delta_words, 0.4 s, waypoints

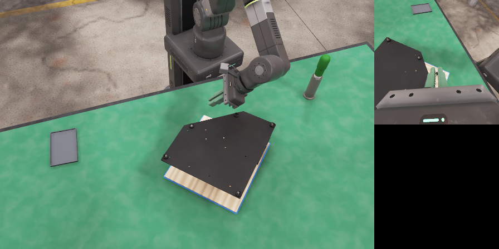R 83 860 707, -62 78 11, 2 -13 99, 6. Camera 1057, 0 81 58, 100 0 0

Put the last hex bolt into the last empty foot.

R right 111 up 10 away 1 tipnear 7 ccw 10 tipleft 8 close 1
